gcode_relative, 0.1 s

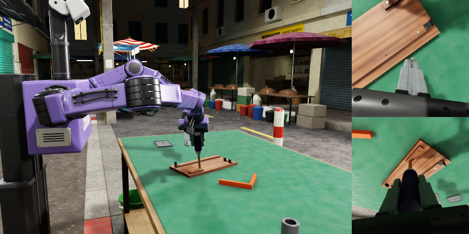R 576 -35 927, 19 43 -88, -93 36 -3, 31. L 587 197 862, -13 -36 -92, -93 36 -1, 2. Base. Camera 269 -1093 1203, 20 97 -15, 98 -20 0

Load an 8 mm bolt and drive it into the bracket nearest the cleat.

T1 G91 G1 X0.0 Y0.0 Z0.0 A0.0 B0.0 C0.0 S21.6
T2 G91 G1 X0.0 Y0.0 Z0.0 A0.0 B0.0 C0.0 S0.0
